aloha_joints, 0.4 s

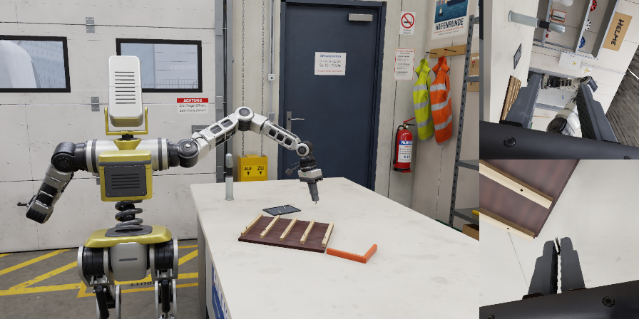R joints 139 53 83 80 55 50 133, -16 -737 867, -13 -21 -97, 98 15 -16, 6. L joints 22 29 -10 111 -65 71 36, 399 73 971, 0 -100 0, 0 0 100, 40. Torso joints 307. Base. Camera -1454 -124 1301, 96 -20 -17, -20 -98 0
[0.383, 0.511, -0.181, 1.932, -1.134, 1.248, 0.625, 0.36, 2.430, 0.927, 1.452, 1.399, 0.955, 0.872, 2.326, 0.05, 0.307, 0.000, 0.000, 0.000]

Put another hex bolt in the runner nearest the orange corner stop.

[0.381, 0.511, -0.181, 1.931, -1.135, 1.248, 0.623, 0.36, 2.535, 0.940, 1.390, 1.501, 1.132, 0.691, 2.348, 0.00, 0.308, 0.000, 0.000, 0.000]
